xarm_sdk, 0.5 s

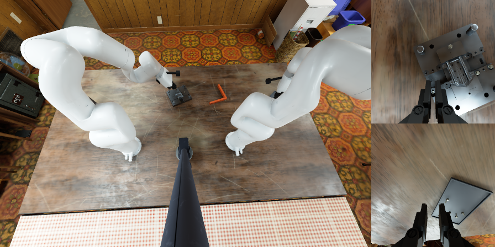R 334 -631 97, -21 -10 -97, 85 -51 -13, 18. L 464 57 66, 0 -48 -88, -100 0 0, 6. Camera -104 -3 782, 36 -2 -93, -5 -100 0
right.set_servo_cartesian([333.9, -631.2, 96.5, -172.1, 11.2, 60.2])
right.set_gripper_position(172)
left.set_servo_cartesian([463.9, 56.6, 65.8, 180.0, -28.5, -90.2])
left.set_gripper_position(57)

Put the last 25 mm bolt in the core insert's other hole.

right.set_servo_cartesian([313.9, -723.9, 74.4, -179.1, 23.6, 53.3])
left.set_servo_cartesian([463.8, 56.5, 65.8, 180.0, -28.5, -90.2])
left.set_gripper_position(2)
